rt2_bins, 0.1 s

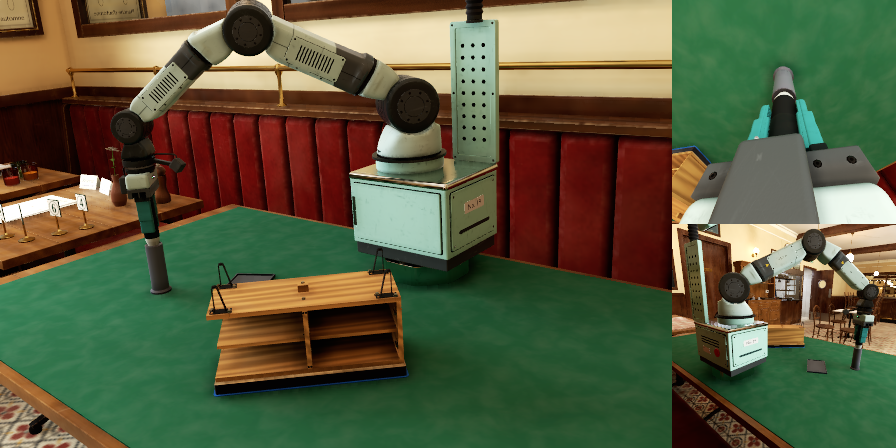R 417 -444 160, -1 0 -100, -70 -71 0, 33. Camera 1178 846 573, -69 -66 -30, -67 74 -8

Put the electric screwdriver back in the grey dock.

0 128 128 128 128 128 128 103
